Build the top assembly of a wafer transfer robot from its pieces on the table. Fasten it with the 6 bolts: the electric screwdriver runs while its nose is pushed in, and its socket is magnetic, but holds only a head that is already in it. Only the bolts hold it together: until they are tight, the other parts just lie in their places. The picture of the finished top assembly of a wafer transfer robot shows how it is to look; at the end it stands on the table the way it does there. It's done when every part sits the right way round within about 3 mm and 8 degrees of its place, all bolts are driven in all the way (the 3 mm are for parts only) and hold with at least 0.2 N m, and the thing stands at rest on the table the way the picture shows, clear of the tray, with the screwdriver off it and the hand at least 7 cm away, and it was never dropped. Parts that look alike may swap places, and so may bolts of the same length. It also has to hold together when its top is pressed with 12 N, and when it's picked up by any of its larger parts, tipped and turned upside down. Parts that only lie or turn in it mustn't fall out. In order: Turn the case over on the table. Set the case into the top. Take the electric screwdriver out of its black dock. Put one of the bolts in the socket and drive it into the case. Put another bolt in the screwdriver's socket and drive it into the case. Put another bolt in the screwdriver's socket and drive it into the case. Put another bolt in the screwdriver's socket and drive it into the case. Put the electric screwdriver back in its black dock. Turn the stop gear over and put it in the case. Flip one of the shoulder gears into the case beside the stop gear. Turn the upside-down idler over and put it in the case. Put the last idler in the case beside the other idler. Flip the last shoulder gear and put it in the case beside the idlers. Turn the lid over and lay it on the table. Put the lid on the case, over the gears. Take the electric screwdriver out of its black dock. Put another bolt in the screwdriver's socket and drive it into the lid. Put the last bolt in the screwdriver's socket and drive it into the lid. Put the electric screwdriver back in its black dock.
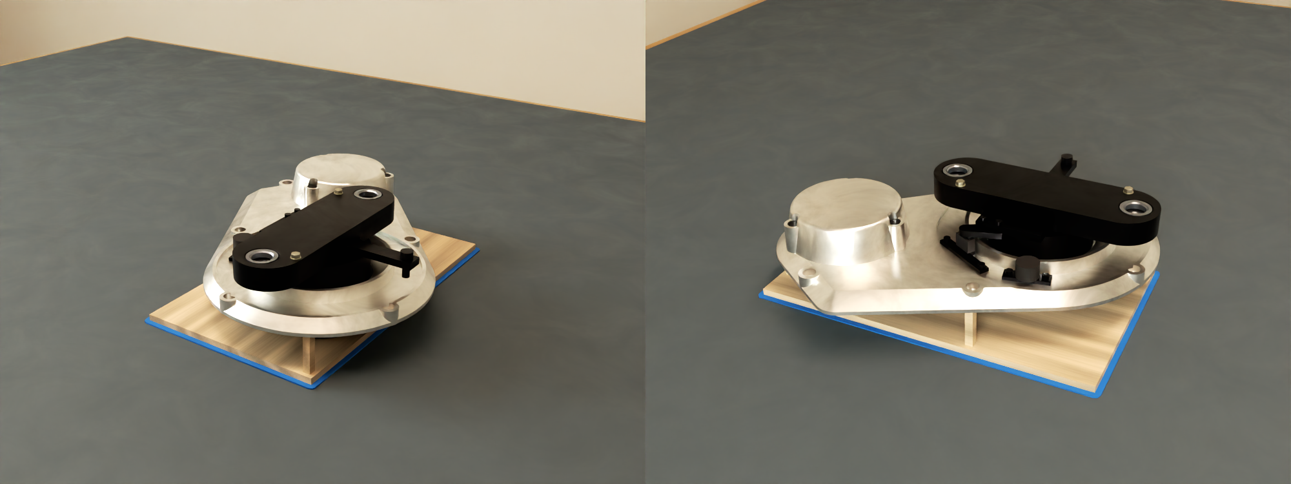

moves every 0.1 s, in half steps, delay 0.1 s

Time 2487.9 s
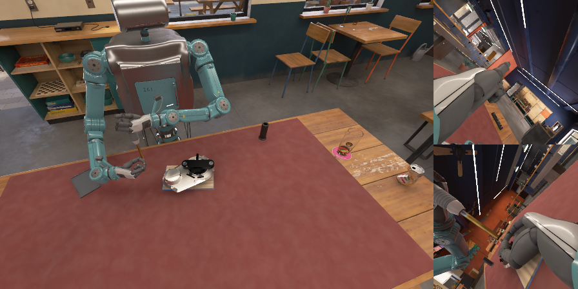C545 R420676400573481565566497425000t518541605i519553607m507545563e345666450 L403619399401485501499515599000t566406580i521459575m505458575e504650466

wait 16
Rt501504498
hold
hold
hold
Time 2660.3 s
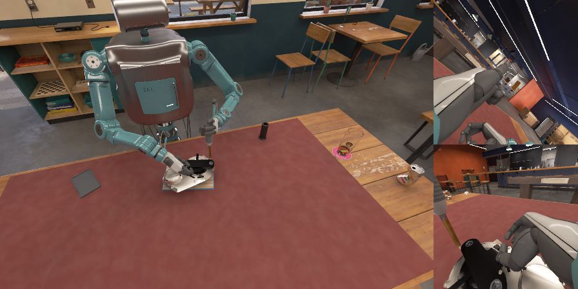C545 R472685395562571532548498412004t518533606i518561608m507543574e368662438 L478635406412483455453517586000t566405580i521464571m505462572e526657517

hold
hold
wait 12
L496500500
L490502495
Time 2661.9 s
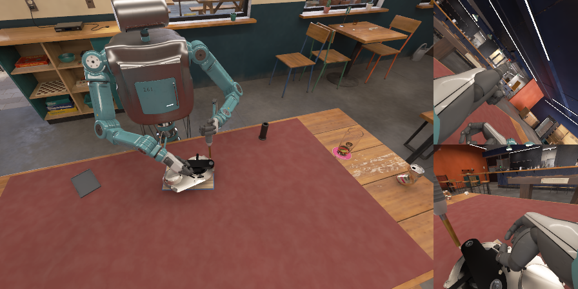C545 R472685395562571532548498412004t518533606i518561608m507543574e368662438 L478635406412483455453517586000t566405580i521464571m505462572e526657517

L488502495
hold
L496500500
hold
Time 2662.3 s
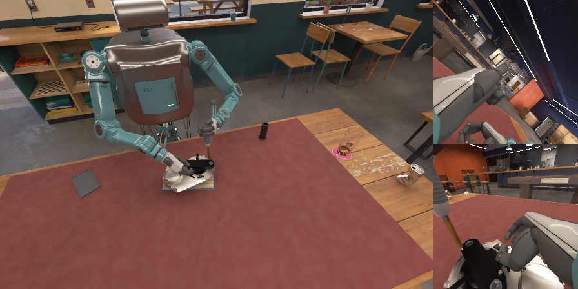C545 R472685395562571532548498412004t518533606i518561608m507543574e368662438 L477636405412483455453517586000t566405580i521464571m505462572e525658516

hold
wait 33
L502498498
hold
hold
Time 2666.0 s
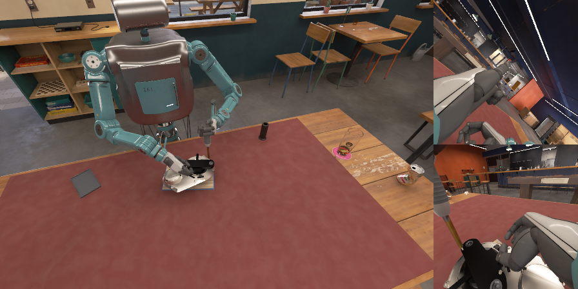C545 R472685395562571532548498412004t518533606i518561608m507543574e368662438 L477636405412483455453517586000t566405580i521464571m505462572e525658516

hold
hold
hold
hold
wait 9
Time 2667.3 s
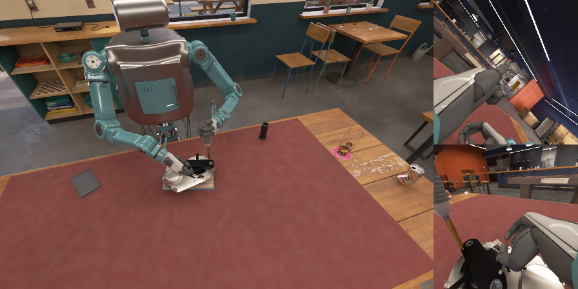C545 R472685395562571532548498412004t518533606i518561608m507543574e368662438 L477636405412483455453517586000t566405580i521464571m505462572e525658516

hold
hold
hold
hold
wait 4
